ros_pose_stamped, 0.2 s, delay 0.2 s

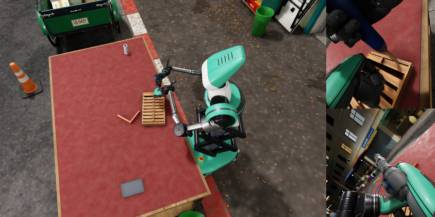R 456 -174 223, -22 97 9, 97 21 9, 0, tips 67 95 80, 21 43 80, 5 37 75, -12 34 69, -28 43 73. L 468 -167 62, -1 0 -100, -84 54 1, 0, tips 21 -44 80, 17 -47 124, 6 -43 74, -9 -40 66, -23 -39 60. Base. Camera 374 983 1579, 3 -56 -83, -100 -3 -2
right_pose: {position: {x: 0.4564, y: -0.1745, z: 0.2233}, orientation: {x: -0.394, y: -0.545, z: -0.488, w: 0.556}}
right_gripper: {position: 0.0000}
right_thumb: {thumb_x: 0.0667, thumb_y: 0.0945, thumb_z: 0.0797}
right_index: {index_x: 0.0213, index_y: 0.0430, index_z: 0.0801}
right_middle: {middle_x: 0.0046, middle_y: 0.0367, middle_z: 0.0752}
right_ring: {ring_x: -0.0118, ring_y: 0.0341, ring_z: 0.0689}
right_little: {little_x: -0.0284, little_y: 0.0429, little_z: 0.0733}
left_pose: {position: {x: 0.4684, y: -0.1668, z: 0.0619}, orientation: {x: 0.482, y: -0.876, z: -0.002, w: 0.003}}
left_gripper: {position: 0.0000}
left_thumb: {thumb_x: 0.0212, thumb_y: -0.0444, thumb_z: 0.0803}
left_index: {index_x: 0.0174, index_y: -0.0467, index_z: 0.1242}
left_middle: {middle_x: 0.0059, middle_y: -0.0434, middle_z: 0.0740}
left_ring: {ring_x: -0.0095, ring_y: -0.0401, ring_z: 0.0661}
left_little: {little_x: -0.0225, little_y: -0.0392, little_z: 0.0596}
base: {forward: 0.0000, left: 0.0000, turn_left: 0.000}

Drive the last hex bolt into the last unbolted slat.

right_pose: {position: {x: 0.4567, y: -0.1748, z: 0.2219}, orientation: {x: -0.395, y: -0.544, z: -0.487, w: 0.557}}
right_thumb: {thumb_x: 0.0646, thumb_y: 0.0960, thumb_z: 0.0800}
right_index: {index_x: 0.0214, index_y: 0.0427, index_z: 0.0755}
right_middle: {middle_x: 0.0047, middle_y: 0.0389, middle_z: 0.0685}
right_ring: {ring_x: -0.0117, ring_y: 0.0362, ring_z: 0.0641}
right_little: {little_x: -0.0286, little_y: 0.0436, little_z: 0.0729}
left_pose: {position: {x: 0.4687, y: -0.1670, z: 0.0619}, orientation: {x: 0.482, y: -0.876, z: -0.002, w: 0.004}}
left_thumb: {thumb_x: 0.0206, thumb_y: -0.0448, thumb_z: 0.0811}
left_index: {index_x: 0.0173, index_y: -0.0488, index_z: 0.1245}
left_middle: {middle_x: 0.0058, middle_y: -0.0434, middle_z: 0.0741}
left_ring: {ring_x: -0.0095, ring_y: -0.0401, ring_z: 0.0662}
left_little: {little_x: -0.0226, little_y: -0.0393, little_z: 0.0596}
